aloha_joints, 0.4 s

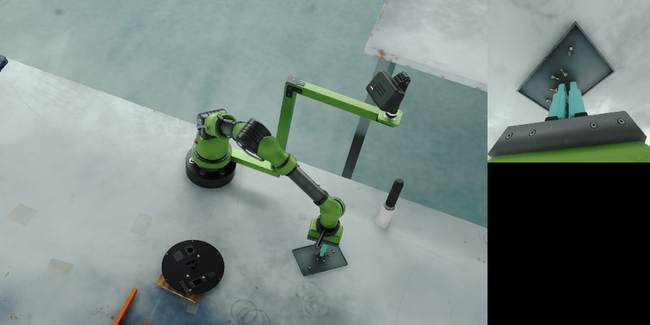R joints -43 48 37 92 -48 61 -112, 162 438 776, -4 0 -100, 11 -99 0, 9. Camera 1297 494 2383, -64 -19 -75, -37 92 9
[-0.752, 0.839, 0.647, 1.605, -0.846, 1.064, -1.948, 0.09]

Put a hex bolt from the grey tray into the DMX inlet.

[-0.754, 0.841, 0.645, 1.605, -0.847, 1.061, -1.945, 0.06]
